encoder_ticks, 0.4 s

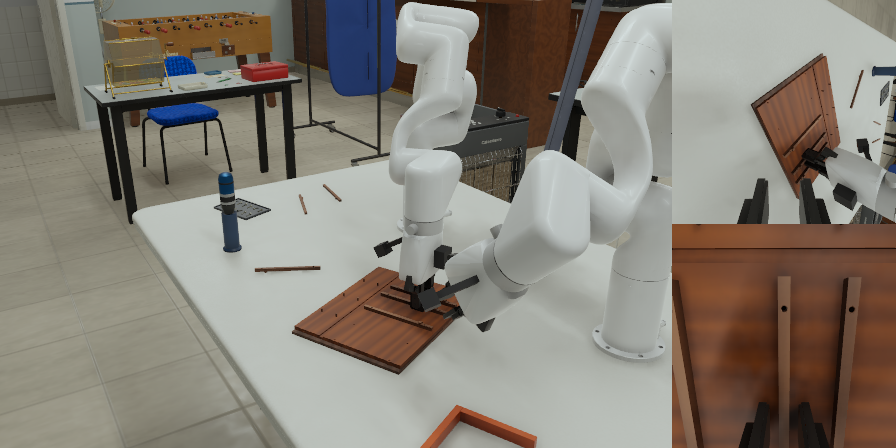R joints 84 18 -29 131 15 34 108, 325 42 42, 0 0 -100, -91 -43 0, 20. L joints -7 -3 -11 134 44 72 -40, 450 296 190, 0 -71 -71, 0 -71 71, 22. Camera 1018 978 688, -44 -81 -39, -88 48 -3
3001,2256,1722,3538,2222,2436,3281,20,1971,2013,1927,3568,2554,2869,1590,22

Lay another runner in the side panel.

3015,2205,1699,3533,2174,2483,3309,56,1971,2013,1927,3568,2553,2869,1591,22
